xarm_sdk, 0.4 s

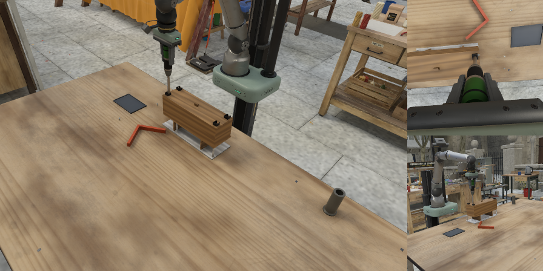R 556 51 1084, -2 -1 -100, 1 -100 1, 33. Base. Camera 1249 896 1620, -57 -51 -65, -70 71 6
arm.set_servo_cartesian([555.9, 50.9, 1084.2, 179.7, 1.2, 0.7])
arm.set_gripper_position(254)
base.move(0.0, 0.0, 0.0)

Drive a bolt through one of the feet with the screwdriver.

arm.set_servo_cartesian([555.7, 50.9, 1077.7, 179.6, 1.2, 0.7])
arm.set_gripper_position(177)
base.move(0.0, 0.2, 0.0)
